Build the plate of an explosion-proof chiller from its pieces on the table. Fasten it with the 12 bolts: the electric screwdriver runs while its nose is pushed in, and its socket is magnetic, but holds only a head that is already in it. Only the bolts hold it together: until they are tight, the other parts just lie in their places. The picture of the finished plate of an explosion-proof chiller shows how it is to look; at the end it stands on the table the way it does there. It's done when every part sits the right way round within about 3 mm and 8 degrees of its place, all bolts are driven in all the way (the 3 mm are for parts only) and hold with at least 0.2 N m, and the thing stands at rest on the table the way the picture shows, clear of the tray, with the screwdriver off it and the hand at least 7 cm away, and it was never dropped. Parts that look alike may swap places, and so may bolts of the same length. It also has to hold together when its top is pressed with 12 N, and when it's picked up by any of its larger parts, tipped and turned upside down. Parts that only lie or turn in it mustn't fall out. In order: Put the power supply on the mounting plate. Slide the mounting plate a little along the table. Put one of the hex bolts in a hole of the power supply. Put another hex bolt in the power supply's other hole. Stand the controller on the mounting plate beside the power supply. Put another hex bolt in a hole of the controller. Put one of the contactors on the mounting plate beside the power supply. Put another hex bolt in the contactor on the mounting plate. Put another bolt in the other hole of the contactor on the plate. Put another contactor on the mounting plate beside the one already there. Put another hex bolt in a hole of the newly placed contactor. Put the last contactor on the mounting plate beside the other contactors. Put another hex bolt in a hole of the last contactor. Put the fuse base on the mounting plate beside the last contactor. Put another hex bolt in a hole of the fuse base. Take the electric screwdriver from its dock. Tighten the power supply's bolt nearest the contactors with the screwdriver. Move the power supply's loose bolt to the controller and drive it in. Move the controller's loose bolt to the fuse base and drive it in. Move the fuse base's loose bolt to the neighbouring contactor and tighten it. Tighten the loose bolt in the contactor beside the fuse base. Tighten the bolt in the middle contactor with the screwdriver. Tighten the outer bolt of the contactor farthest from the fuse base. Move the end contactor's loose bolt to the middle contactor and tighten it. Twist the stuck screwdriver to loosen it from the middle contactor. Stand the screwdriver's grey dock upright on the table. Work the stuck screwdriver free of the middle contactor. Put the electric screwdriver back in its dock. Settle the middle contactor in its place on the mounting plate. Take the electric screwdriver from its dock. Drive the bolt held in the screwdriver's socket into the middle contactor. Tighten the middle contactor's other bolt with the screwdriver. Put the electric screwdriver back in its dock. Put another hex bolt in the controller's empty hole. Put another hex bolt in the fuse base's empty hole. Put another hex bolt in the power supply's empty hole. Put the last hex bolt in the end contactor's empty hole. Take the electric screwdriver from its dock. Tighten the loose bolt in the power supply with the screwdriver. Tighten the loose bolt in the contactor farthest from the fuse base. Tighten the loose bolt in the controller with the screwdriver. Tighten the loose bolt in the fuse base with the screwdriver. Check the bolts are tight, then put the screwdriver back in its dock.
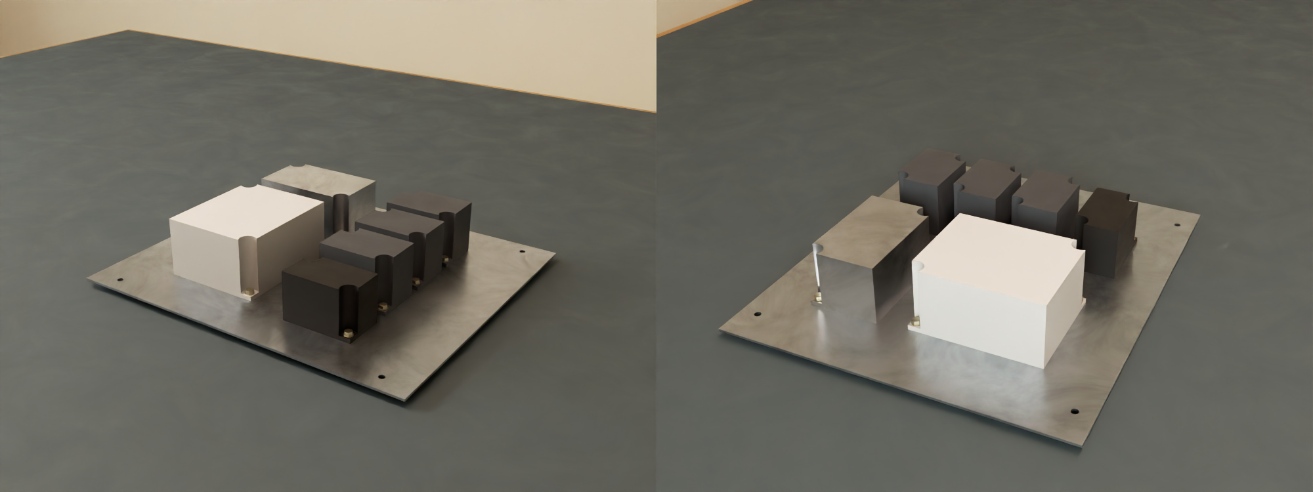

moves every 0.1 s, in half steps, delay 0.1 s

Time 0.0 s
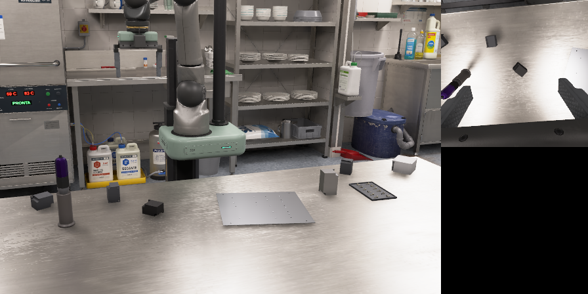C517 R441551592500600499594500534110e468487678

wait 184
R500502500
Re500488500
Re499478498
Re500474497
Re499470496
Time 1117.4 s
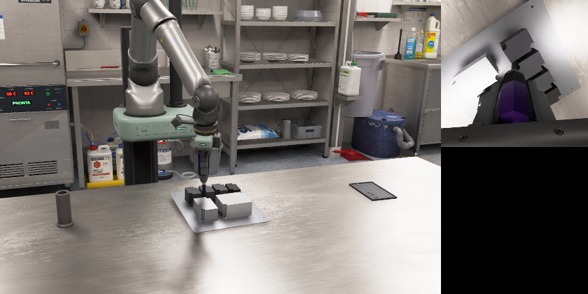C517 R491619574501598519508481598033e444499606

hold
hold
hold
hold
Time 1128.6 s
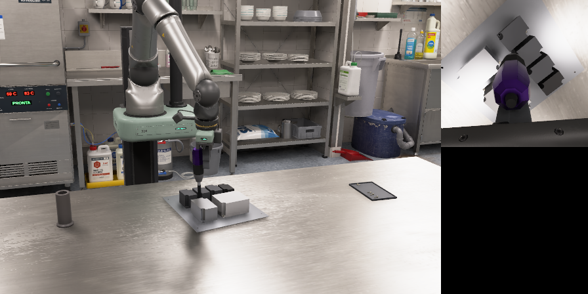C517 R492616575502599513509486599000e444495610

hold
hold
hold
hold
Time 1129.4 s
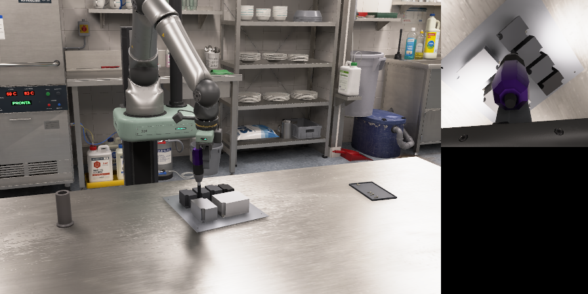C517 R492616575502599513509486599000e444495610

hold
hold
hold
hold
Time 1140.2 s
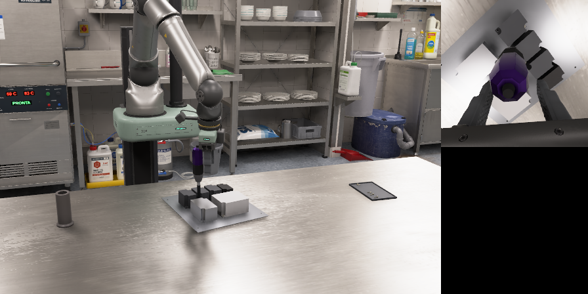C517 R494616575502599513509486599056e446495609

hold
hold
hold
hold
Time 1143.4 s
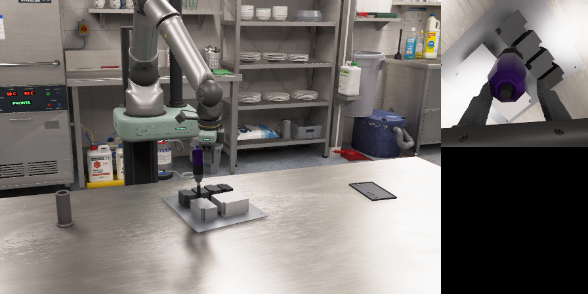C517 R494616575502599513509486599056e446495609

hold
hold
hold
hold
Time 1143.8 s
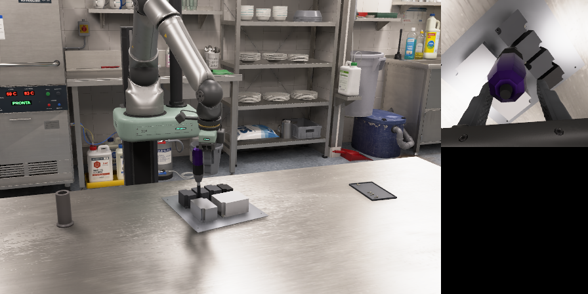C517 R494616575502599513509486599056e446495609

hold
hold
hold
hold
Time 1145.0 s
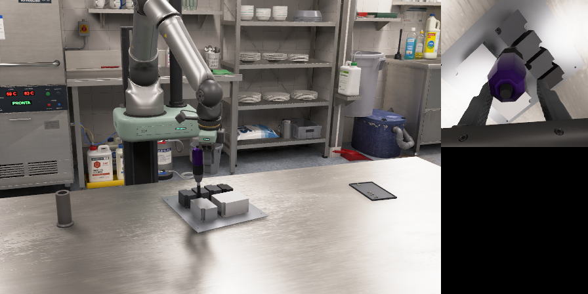C517 R494616575502599513509486599056e446495609

hold
hold
hold
hold
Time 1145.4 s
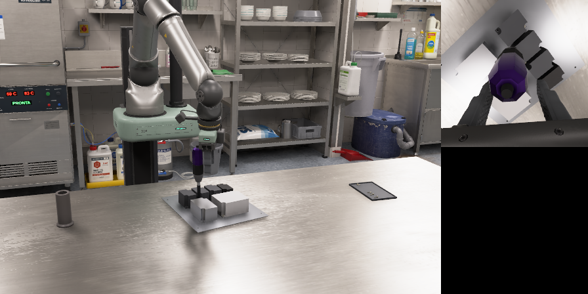C517 R494616575502599513509486599056e446495609

hold
hold
hold
hold
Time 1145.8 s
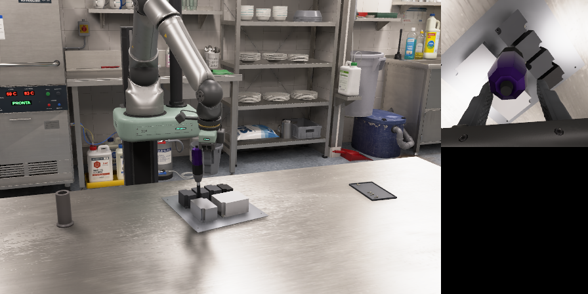C517 R494616575502599513509486599056e446495609

hold
hold
hold
hold
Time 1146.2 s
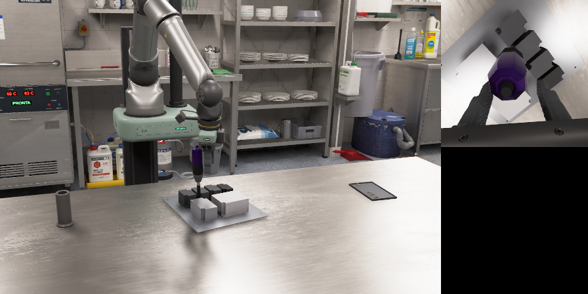C517 R494616575502599513509486599056e446495609

hold
hold
hold
hold
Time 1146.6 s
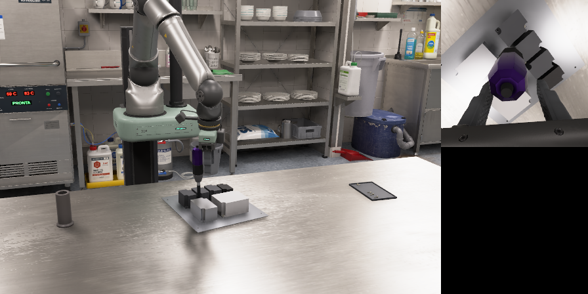C517 R494616575502599513509486599056e446495609

hold
hold
hold
hold
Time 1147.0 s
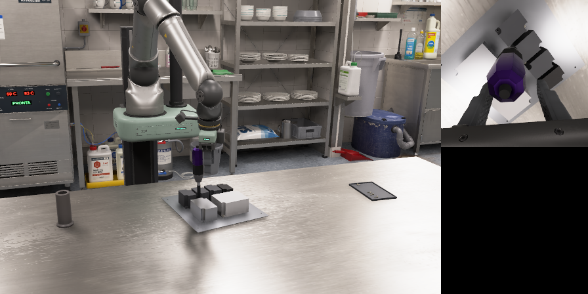C517 R494616575502599513509486599056e446495609

hold
hold
hold
hold
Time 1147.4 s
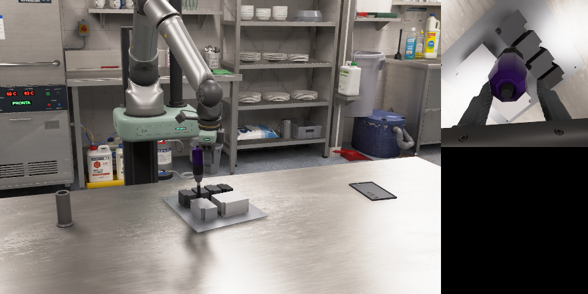C517 R494616575502599513509486599056e446495609

hold
hold
hold
hold
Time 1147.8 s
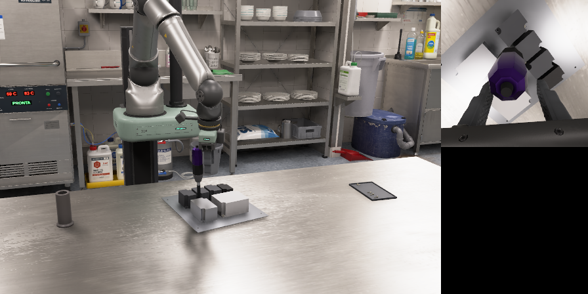C517 R494616575502599513509486599056e446495609

hold
hold
hold
hold
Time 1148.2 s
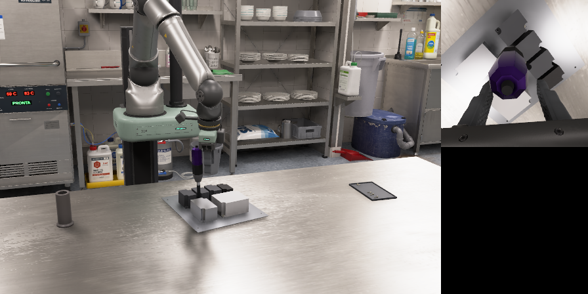C517 R494616575502599513509486599056e446495609

hold
hold
hold
hold
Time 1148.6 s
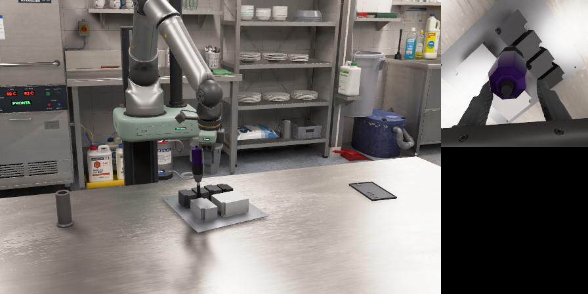C517 R494616575502599513509486599056e446495609

hold
hold
hold
hold
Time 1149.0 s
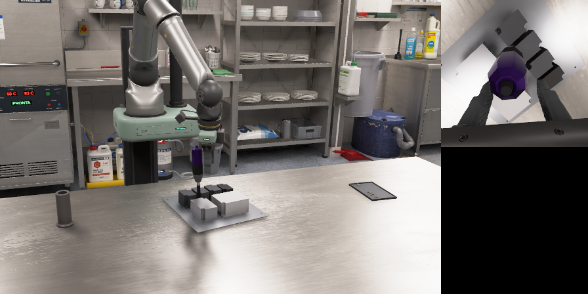C517 R494616575502599513509486599056e446495609

hold
hold
hold
hold
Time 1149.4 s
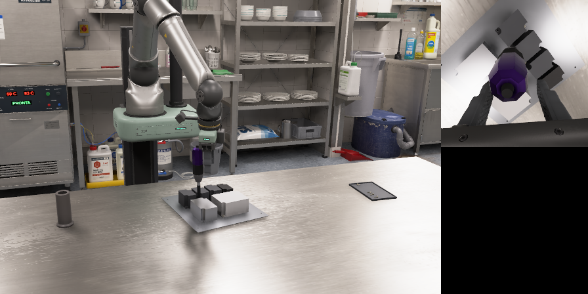C517 R494616575502599513509486599056e446495609

hold
hold
hold
hold
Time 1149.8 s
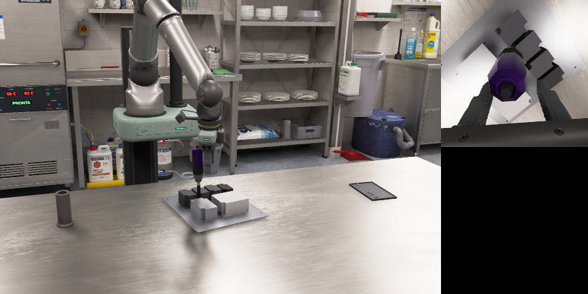C517 R494616575502599513509486599056e446495609

hold
hold
hold
hold
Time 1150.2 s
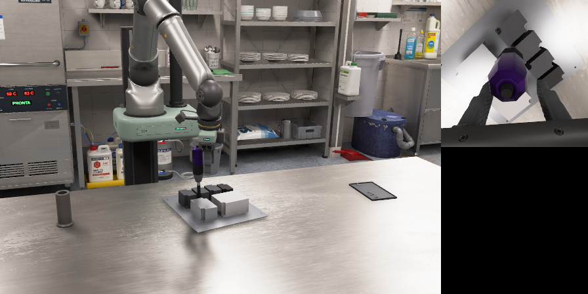C517 R494616575502599513509486599056e446495609

hold
hold
hold
hold
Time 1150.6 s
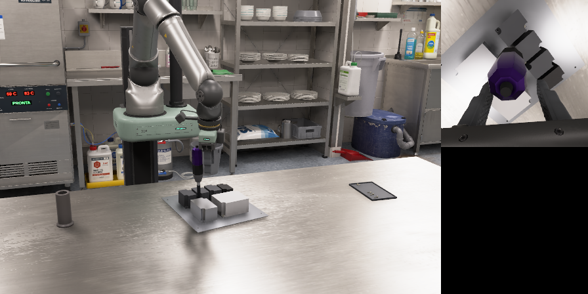C517 R494616575502599513509486599056e446495609

hold
hold
hold
hold
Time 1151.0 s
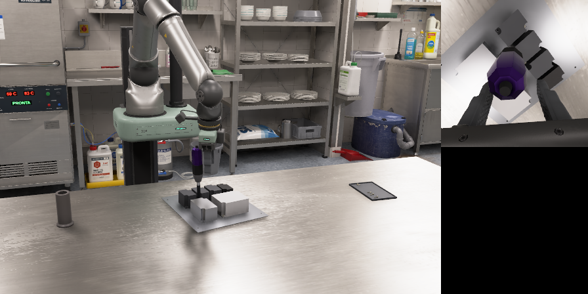C517 R494616575502599513509486599056e446495609

hold
hold
hold
hold
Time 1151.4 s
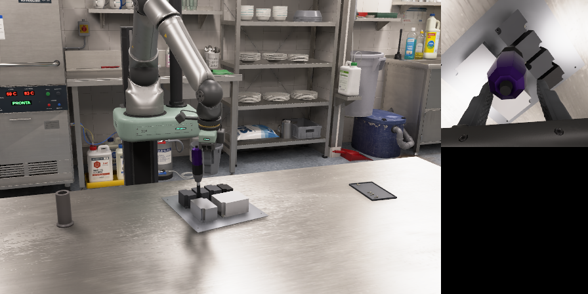C517 R494616575502599513509486599056e446495609

hold
hold
hold
hold
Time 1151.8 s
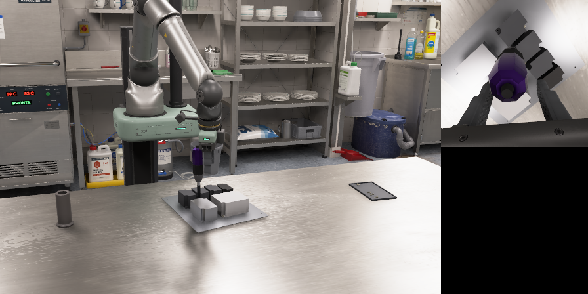C517 R494616575502599513509486599056e446495609

hold
hold
hold
hold
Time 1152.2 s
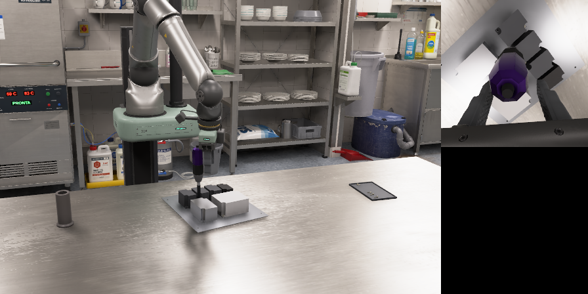C517 R494616575502599513509486599056e446495609

hold
hold
hold
hold
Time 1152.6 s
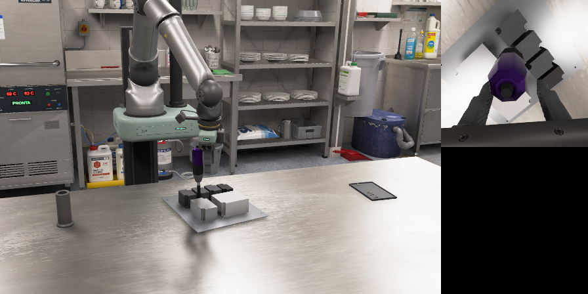C517 R494616575502599513509486599056e446495609

hold
hold
hold
hold
